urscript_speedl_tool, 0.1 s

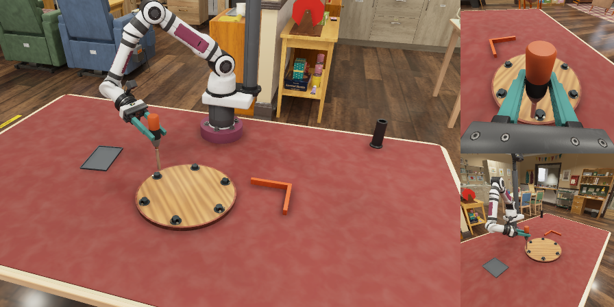R -221 559 977, 70 37 -61, -66 0 -75, 34. Camera 724, 1 54 84, 100 -1 0

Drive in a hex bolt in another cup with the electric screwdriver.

speedl(in_tool([-0.005, 0.021, -0.006, 0.00, 0.00, 0.00]), a=5)
rq_move(177)
